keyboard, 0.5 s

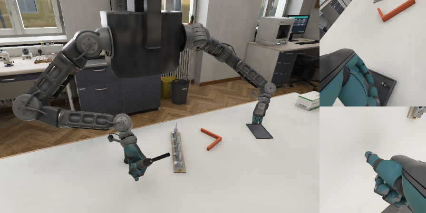R -92 588 524, -13 42 -90, 76 63 18, 0, tips 64 96 80, 22 33 65, 5 30 59, -11 30 62. L 585 662 1054, 0 100 0, 54 0 84, 1, tips 18 -36 106, 18 -59 108, 6 -44 74, -10 -40 66. Base. Camera 685, 1 46 89, 100 -1 0

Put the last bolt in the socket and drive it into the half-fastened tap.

R> a41 r12 s22 k14 q9 j20
